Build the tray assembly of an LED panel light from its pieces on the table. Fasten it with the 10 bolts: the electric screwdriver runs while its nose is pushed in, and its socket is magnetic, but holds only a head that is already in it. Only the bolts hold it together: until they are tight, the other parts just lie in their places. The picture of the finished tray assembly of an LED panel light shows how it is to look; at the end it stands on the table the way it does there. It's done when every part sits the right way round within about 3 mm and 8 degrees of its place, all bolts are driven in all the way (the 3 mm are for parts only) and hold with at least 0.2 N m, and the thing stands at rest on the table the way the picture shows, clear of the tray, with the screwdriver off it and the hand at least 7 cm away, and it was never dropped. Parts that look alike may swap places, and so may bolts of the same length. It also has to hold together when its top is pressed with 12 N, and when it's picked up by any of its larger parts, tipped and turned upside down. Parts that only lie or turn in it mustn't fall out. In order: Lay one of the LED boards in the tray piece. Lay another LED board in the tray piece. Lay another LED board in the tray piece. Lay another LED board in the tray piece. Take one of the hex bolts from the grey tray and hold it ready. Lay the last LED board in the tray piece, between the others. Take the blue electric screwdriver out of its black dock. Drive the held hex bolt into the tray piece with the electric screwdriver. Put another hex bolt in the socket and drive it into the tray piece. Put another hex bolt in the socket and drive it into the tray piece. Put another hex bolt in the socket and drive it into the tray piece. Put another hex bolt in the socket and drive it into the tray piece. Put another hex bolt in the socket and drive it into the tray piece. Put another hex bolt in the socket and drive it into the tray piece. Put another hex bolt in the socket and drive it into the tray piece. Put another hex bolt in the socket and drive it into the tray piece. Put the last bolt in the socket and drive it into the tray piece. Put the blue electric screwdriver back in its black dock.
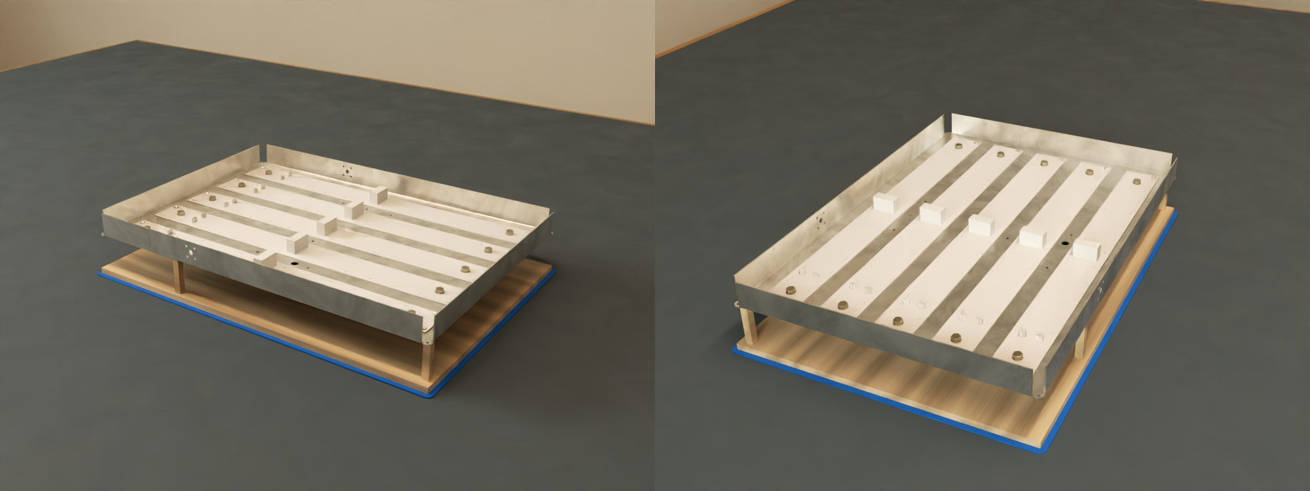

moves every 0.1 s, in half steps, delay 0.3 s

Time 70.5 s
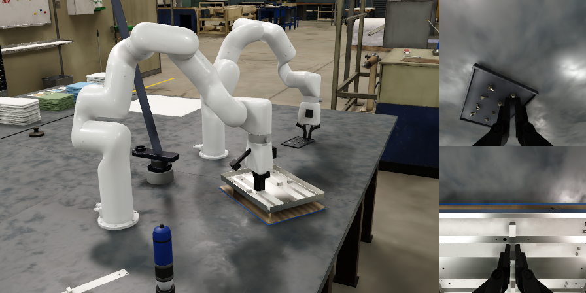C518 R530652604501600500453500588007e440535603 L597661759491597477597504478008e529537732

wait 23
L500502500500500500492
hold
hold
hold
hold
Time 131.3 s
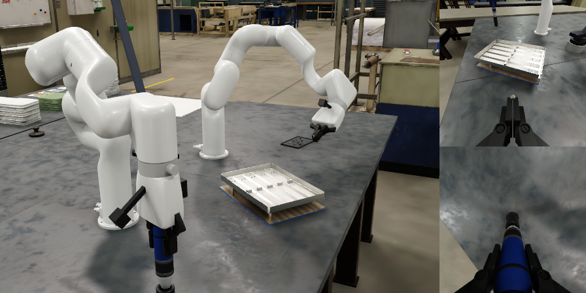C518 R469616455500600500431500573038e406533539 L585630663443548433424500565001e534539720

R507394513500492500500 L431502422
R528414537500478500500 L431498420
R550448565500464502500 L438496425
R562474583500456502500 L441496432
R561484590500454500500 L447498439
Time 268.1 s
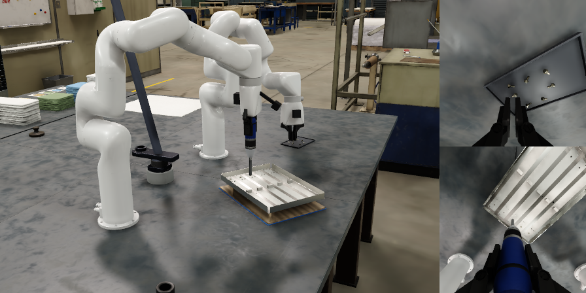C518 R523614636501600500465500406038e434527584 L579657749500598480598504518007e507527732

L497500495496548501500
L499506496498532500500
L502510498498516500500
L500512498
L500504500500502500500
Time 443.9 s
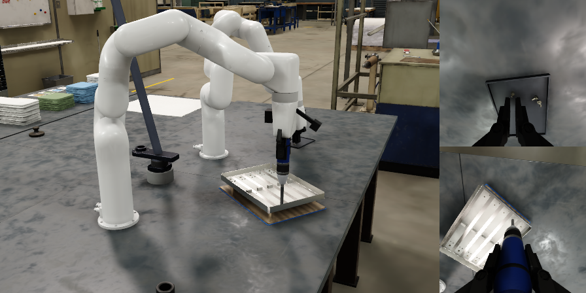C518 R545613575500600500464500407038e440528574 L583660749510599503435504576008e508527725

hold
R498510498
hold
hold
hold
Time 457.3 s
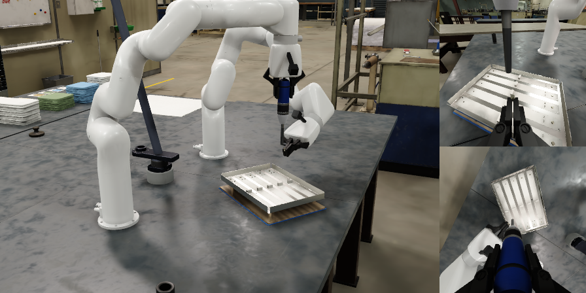C518 R550579621500600499401500485038e453536588 L555631628440536429424499564002e528535715

L500498500
R500500500
hold
hold
hold
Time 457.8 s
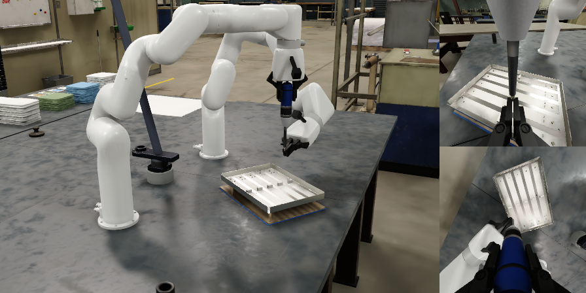C518 R553582625500600499401500485038e455537590 L555631628440536429423499564002e528535715

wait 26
R500498498
R500502498
R500506498
R498506500
R498502500
R498502500500498500500 L500498500
R498502502500494500500
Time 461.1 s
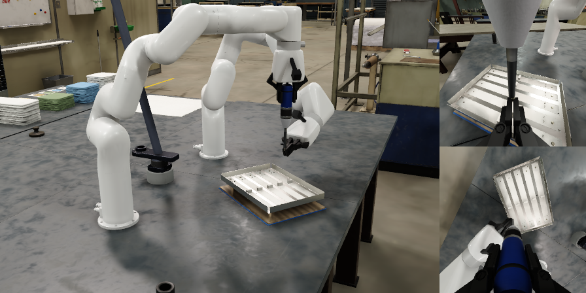C518 R553583625500600500401500485038e454537589 L555631628440536429423499564002e528535715

R496502503500490500500
R496502503500484500500
R496502503500480500500
R498502502500476500500
R500502502500474502500
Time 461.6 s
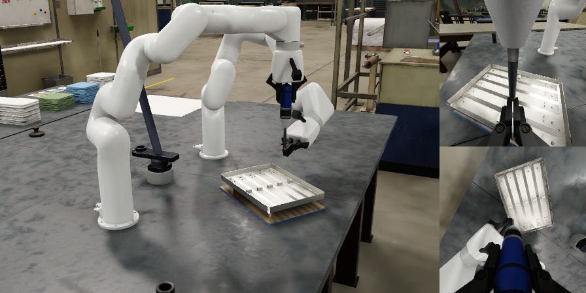C518 R552583625501600499402501478038e453536589 L554631628440537429424499564002e528535715

R502502502500472502500
R504502499500468502500
R504500497502466500500
R503500495502464500500
R502500498500462500500
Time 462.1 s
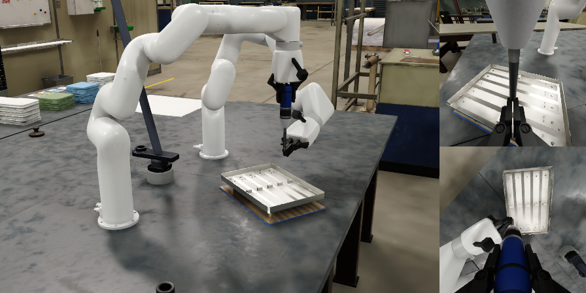C518 R552584625501600499411500455038e454536589 L555631628440537429424499564002e528535715

R502500500500458500500
R500500500500456500500
R498500502500452498500
R497500505500446498500
R498500502500438500500
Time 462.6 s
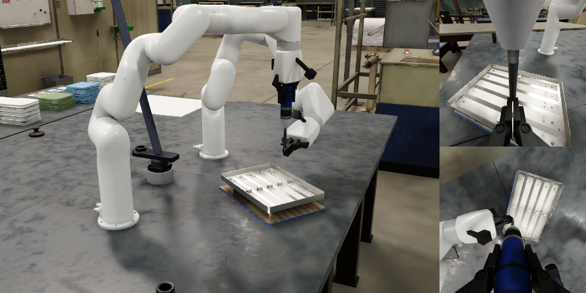C518 R553583625500600500433500426038e455536588 L555631628440537429423499564002e527535715

R500500500502432502500
R500498500502428500500
R500496500502426500500
R502496500500422500500
R502496500500420500500
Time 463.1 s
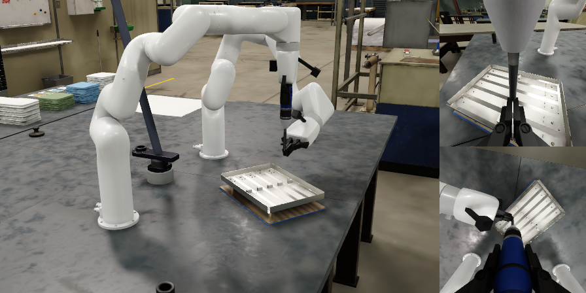C518 R552584625500600500483500401038e455536586 L555631628440536429424499564002e527535715

R500498500500422500500
R500498498502432500500
R502498498502446500500
hold
R500500500500508500500
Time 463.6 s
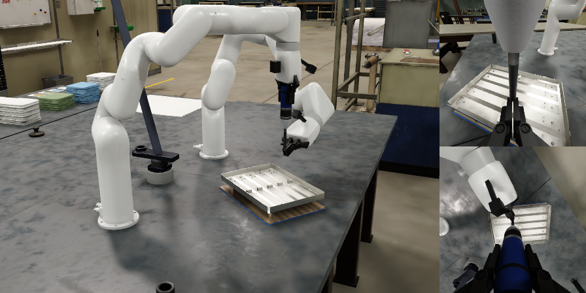C518 R553584625500600500549500413038e455536585 L555631628440536429423499564002e528535715

R500500500500526500500
hold
hold
hold
hold
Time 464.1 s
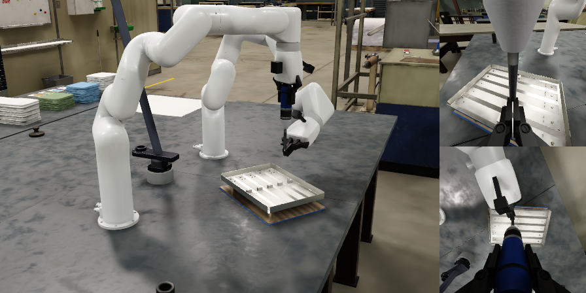C518 R553584625500600501550501413038e455536585 L555631628440536429424499564002e528535715

hold
R500498500
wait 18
L500500500500500500514
L500500500500500500505
hold
hold
hold
hold
R500494500500502500500 L500502502
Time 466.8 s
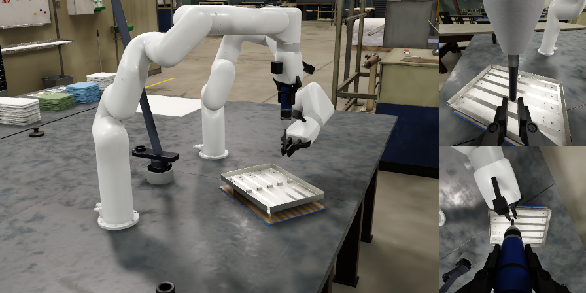C518 R553584625500600501550501413038e455536585 L555631628440536429424499564012e528535715

R500486498500504500500 L506500509502498500500
R500482490500508500500 L517500521502494500500
R501496467500520498500 L536500537504490497500
R502514440500534500500 L550506553507484496500
R501528416500546500500 L559506570514474491500
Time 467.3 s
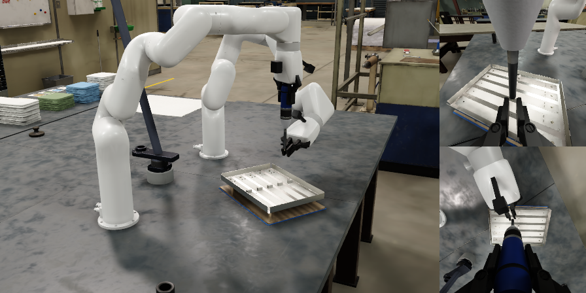C518 R553583625500600501548501412038e455536585 L555631629441537429423499564011e527534716

R501532406500550500500 L560510582522462487503
R501534404500552500500 L553514581529454484500
R501534408500552500500 L542518575536452485500
R503534405500552500500 L533516571540448486500
R505532405500550500500 L531514573541448490500
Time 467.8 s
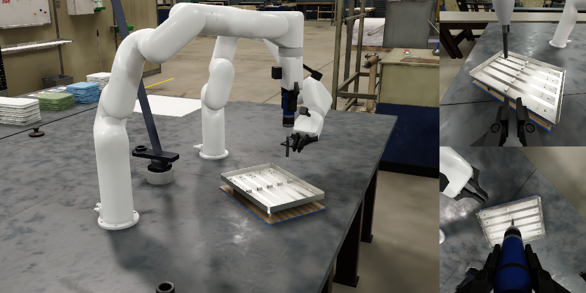C518 R553588606501600500515500401038e449532579 L569632646461550422410498544012e516529718

R502542412498548500500 L525514574542448494500
R501548434500538500500 L526516576540448498500
R501552465500522500500 L524516577541448502500
R501550485 L524516577538448505500
R500538502 L522512579536446507500
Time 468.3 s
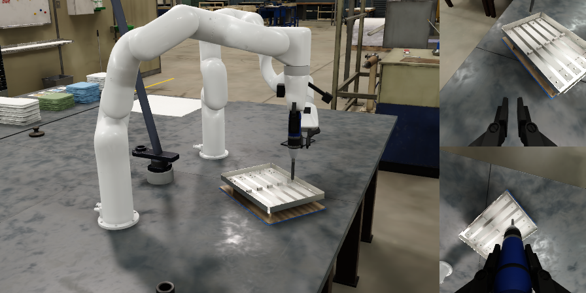C518 R554599583500600500470500405038e447531575 L577636665500577436400499499014e494525714

R499524504 L517514584533444512500e480502484
R498510502 L515516583529442512500
L509520586525440513500
L501520586521440514500
L495516587517440515500
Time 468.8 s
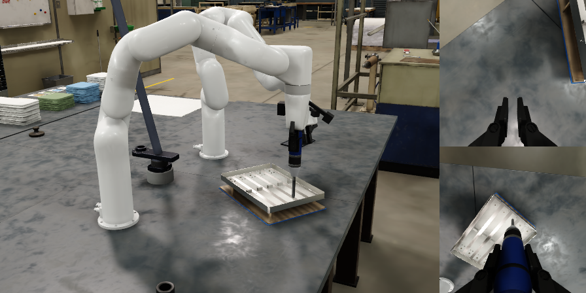C518 R554610580500600500464500407038e448531575 L583640687517593468413499451014e488525711

R502496502 L490516590513438516500
L490512590509438514500
L487512595507436513500
L482512593504436511500
L481512588502438512500
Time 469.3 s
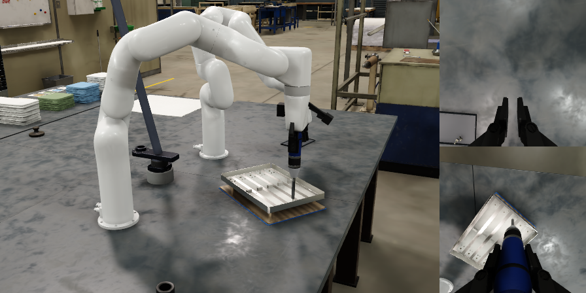C518 R554610580500600500464500407038e449531575 L582645709515599491451500413014e489525710

L483512587502436510500
L483514587502436508500
L479514586500436508500
L477514584500436508500
L479518576499442506500
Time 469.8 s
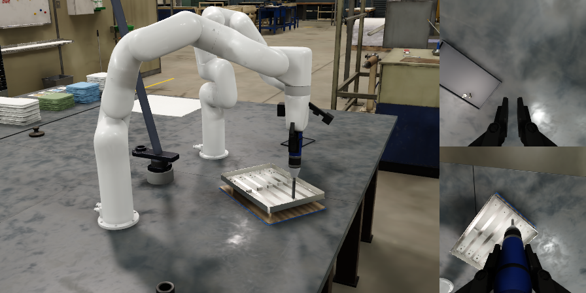C518 R554610580500600500464500407038e449531575 L578648733506600500508500400014e494525713

L487534554499460504500
L494544530499478504500
L498540511500490502500
L499528504
L500512500
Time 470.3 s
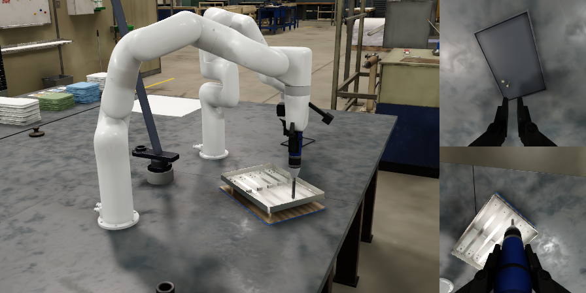C518 R554610580500600500464500407038e449531575 L573654751500600500552500415014e501525723

L498504500500502500500
hold
hold
hold
hold
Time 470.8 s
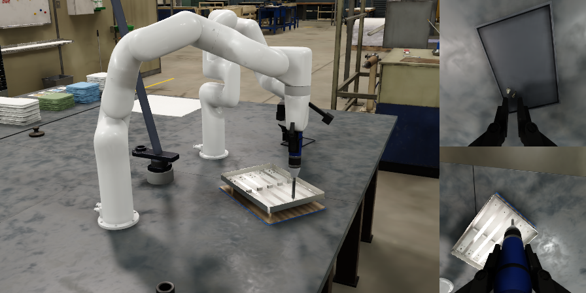C518 R554610580500600500464500407038e449531575 L573659752500600500555500416014e503526726

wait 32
R498500500
R496502501
hold
R500500500
R500500500
R500502500
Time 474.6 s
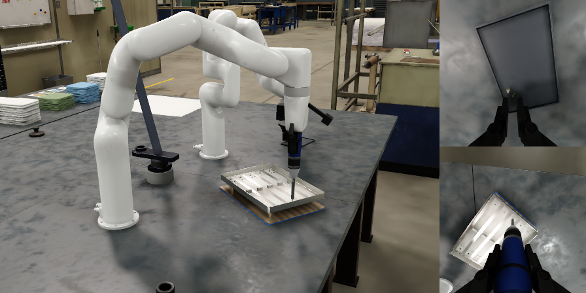C518 R554611580500600500464500407038e448531575 L573659752500600500555500416014e503526726

R500502500
R500502500
R500500500
hold
hold
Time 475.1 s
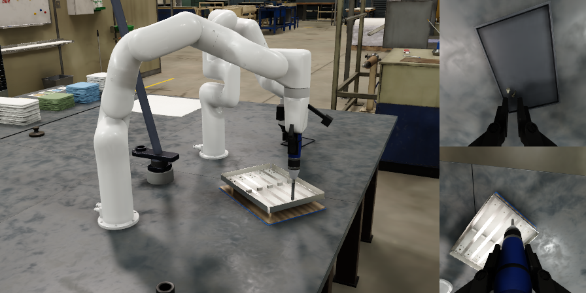C518 R554611580500600500464500407038e448531575 L573659752500600500555500416014e503526726

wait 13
R500498500 L500504500
R500500500 L500508498
R498504500 L498510498
R498506498 L498508498
R498506498 L499506496
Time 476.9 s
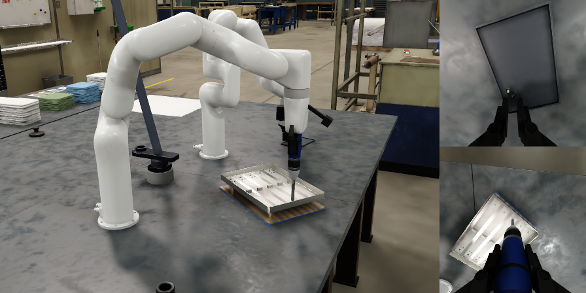C518 R554612580500600500464500407038e449531575 L573660752500600500555500416014e504526727

R498508500 L504502491
R498510500 L509502486
R498510500 L513500483
L514500481
R498510500 L514500481
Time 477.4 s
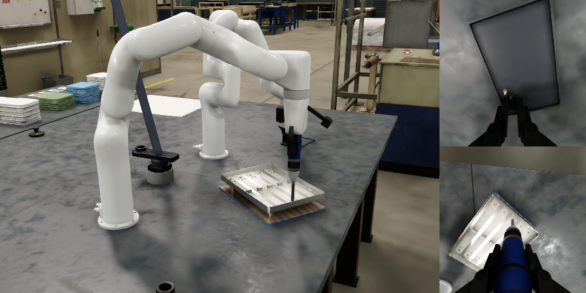C518 R554613580501600500464500407038e448531575 L574661751500600500555500416014e505526728

L512500481
L512498481
L510500482
R498510500 L509500484
L504498491
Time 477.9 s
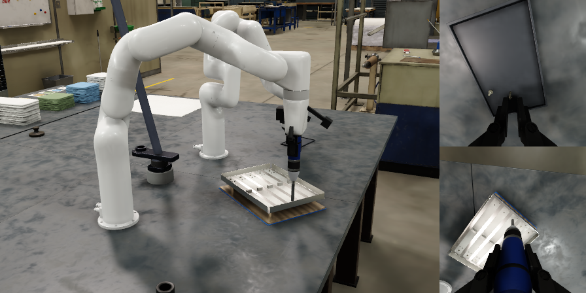C518 R554613580501600500464500407038e448531575 L577661746500600500555500416014e506527728

L502490498
R498510498 L498478502
L496468501
L498468500
R498510500 L500476500
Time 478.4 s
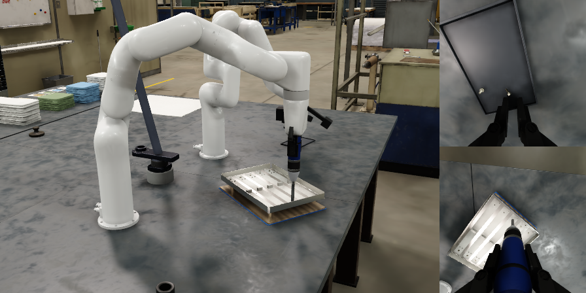C518 R553613580501600500464500407038e448531575 L578659744500600500555500416014e505526726

L502486500
R500512500
hold
hold
R498510500
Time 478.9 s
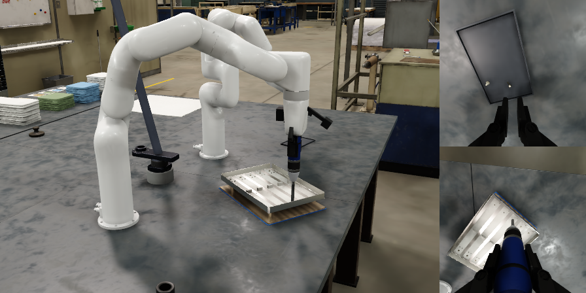C518 R554613580501600500464500407038e449531575 L578654744500600500555500416014e501525721

hold
hold
hold
hold
hold
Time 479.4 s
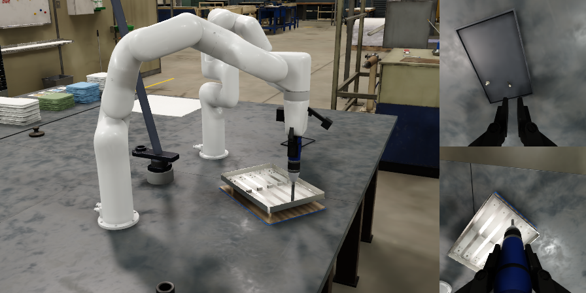C518 R554613580500600500464500407038e449531575 L578654744500600500555500416014e501525722

R498512500
hold
hold
hold
hold
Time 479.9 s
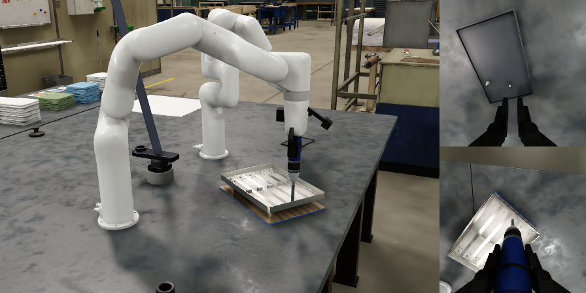C518 R554614580500600500464500407038e449531575 L578654744500600500555500416014e501525722

hold
hold
hold
hold
hold
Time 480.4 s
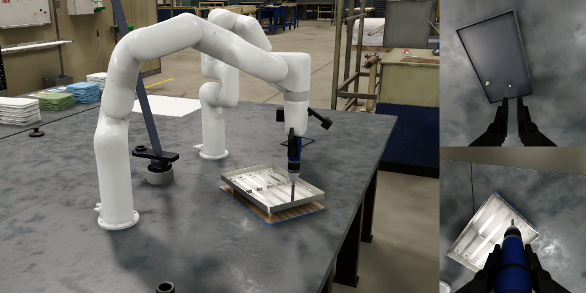C518 R554614580500600500465500406038e449531575 L578654744500600500555500416014e501525722

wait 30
R498506500 L500500500500504500500
R498498498 L500500502500510500500
R500486498 L503502504500522500500
R499474496500502500500 L503502504500538502500
R497452505498510500500 L503502504500550502495
R498426521498522500500 L504502507500558502500
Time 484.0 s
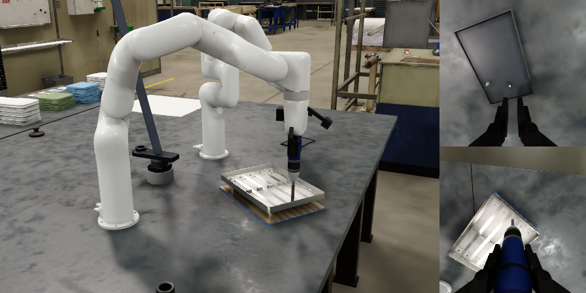C518 R553613580501600500464501407038e448531575 L578654744500600500548500412014e501525722

R495422546500536500500 L504502507501562504500
R490430561500550500500 L504502507501562504500
R486436570500558500500 L503502505500562502500
R486438570500562500500 L502504508500562502500
R487436568500564500500 L506504507502564502500
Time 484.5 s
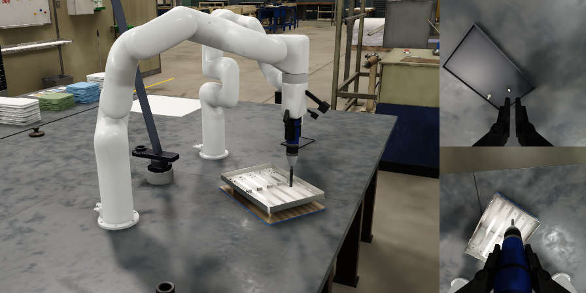C518 R552598588500600500442500419038e446530576 L579654746498600502498501400008e503526724

R489440566500562500500 L504504507503562504500
R489446564500558500500 L503504505502562502500
R490448559500554500500 L504504507502562502500e503502514
R490456551500544500500 L502506508502564502500
R493470534500528500500 L506504507502562502500
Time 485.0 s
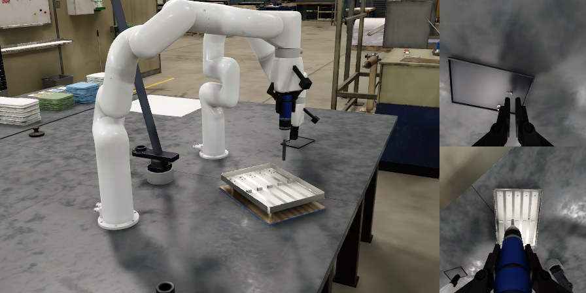C518 R548583605500600499408500461038e446530579 L580655748498600504444502417008e505526726

R497484517500516500500 L507504505502564502500
R499490506500508500500 L505504505502562500500
L504504507502562500500
R500500500 L502506508504564499500
L504504507504562499500
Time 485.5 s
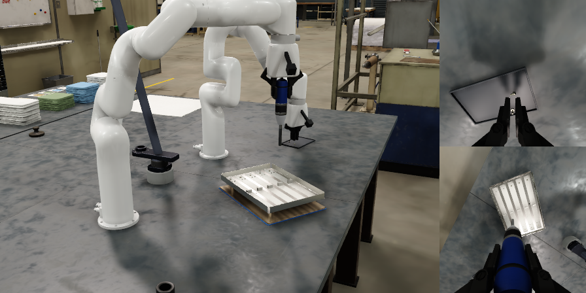C518 R547577613500600499401500485038e447531582 L581656750500600507408503461008e505527728

L503502505502564500500
L503502505502560500500
L503502505502556498500
L503506504502544498500
L502510502502526498500
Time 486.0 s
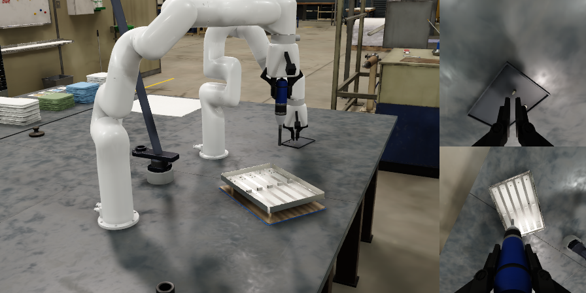C518 R547577613500600499401500485038e447531582 L582657752505600509401503516008e505527729

L500514498500510500500
hold
L500502500500500500500
hold
hold
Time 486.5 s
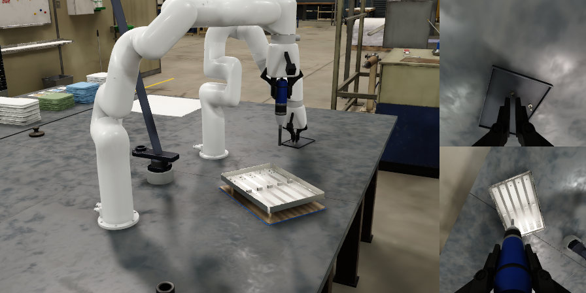C518 R547577613500600499401500485038e447531582 L582660752507599508407504537008e506527731

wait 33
L500502500
L500506500500496500500
L500510500
L502510500
L502508498
L500508498
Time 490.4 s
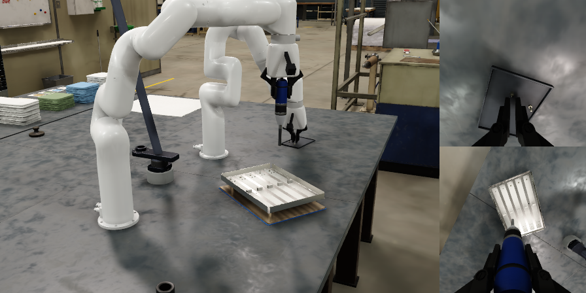C518 R547577613500600499401500485038e447531582 L582660752507599508407504536008e507528733

hold
L498504500500500500492
hold
hold
hold
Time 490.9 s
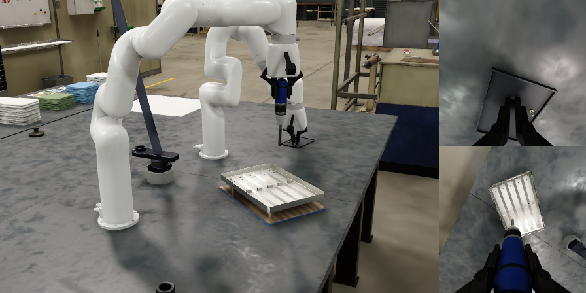C518 R547577613500600499401500485038e447531582 L582662752508599508407504536008e508528734

hold
hold
hold
hold
hold
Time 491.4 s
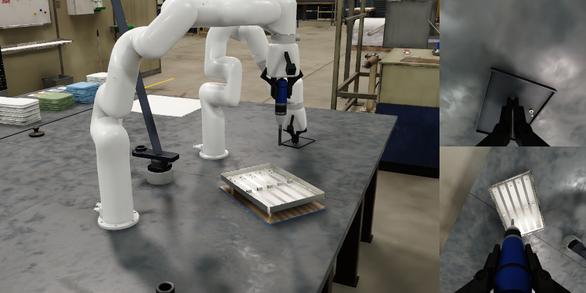C518 R547577613500600499401500485038e447531582 L582662752507599508407504536002e508528734

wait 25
L500500498
L500488498498500500500
L498474490496500501500
L493456477495502503500
L486454450493504506500
L480464424491504504500
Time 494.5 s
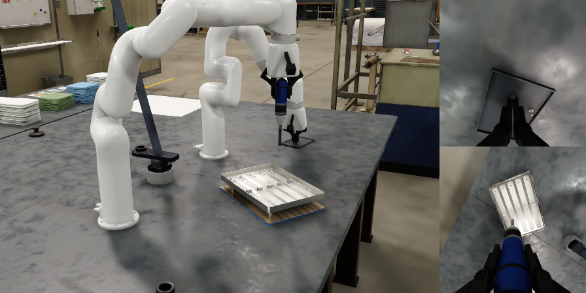C518 R547577613500600499401500485038e447531582 L582659751508599507407505536002e506527731

L476476405489502504500
L475480399489502506500e458502427
L476480401489504506500
L475482399489504506500
L478482400487504507500
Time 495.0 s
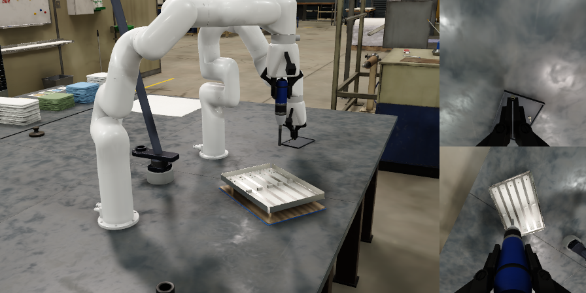C518 R547577613500600499401500485038e447531582 L577651732504600499407504538002e496525711

L479484396483504508500
L478486392480506510500e480502490
L478486394476508511500
L479484396472508514500
L481486396471508516500
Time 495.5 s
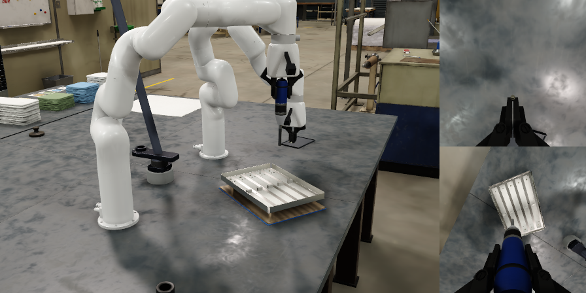C518 R547577613500600499401500485038e447531582 L571647705497599486409503541002e486526702

L482484391469510519500
L479478396467510519500
L477474397464510522500
L479476398464510522500
L479478398462512524500
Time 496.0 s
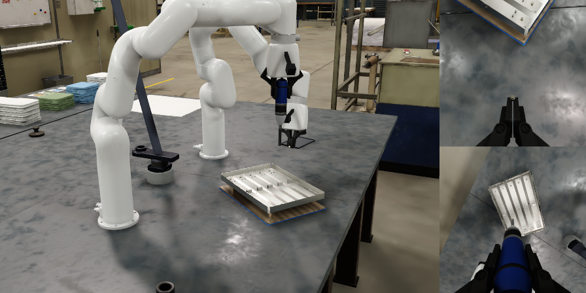C518 R547577613500600499401500485038e447531582 L566642677482591463412502548002e490525707

L475478397461514526500
L473478399461512528500e597518556
L477476399461512530500
L482476404461512530500
L481478410465512530500
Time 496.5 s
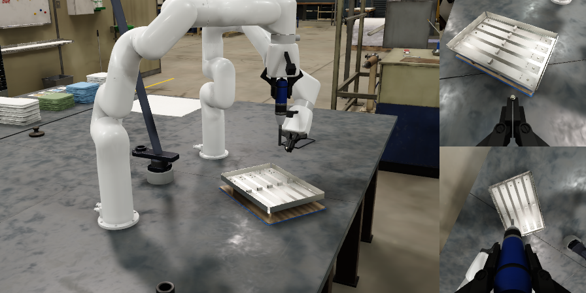C518 R547577613500600499401500485038e447531582 L559636650459568439418501557002e508527718

L483484428472510524500
L490488451481506516500
L492496473488502511500
L498498490495500503500
hold
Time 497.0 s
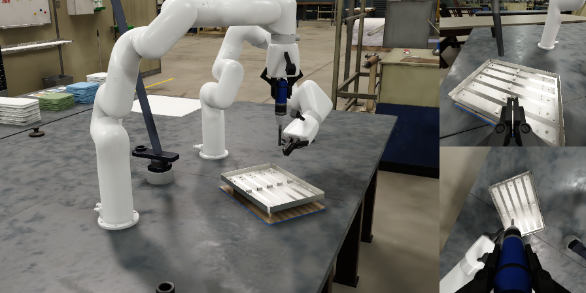C518 R547577613500600499401500485038e447531582 L554631629440539430424500565002e532538728

hold
L500500500
hold
hold
hold
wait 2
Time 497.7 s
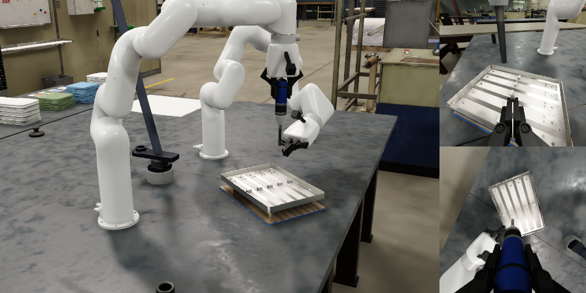C518 R547577613500600499401500485038e447531582 L554631628440536429424500565002e534539728

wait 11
R503498505e502502510
R507500515
R512504530
R519506541
R522510547
R519516545
R514520530
